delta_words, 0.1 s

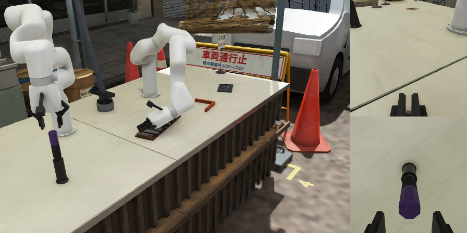R -471 500 1097, 0 100 0, -99 0 -14, 54. L -181 705 1456, -88 34 -33, -36 0 93, 6. Camera 757, -1 41 91, 100 3 0

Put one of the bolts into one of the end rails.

L down 1 close 6
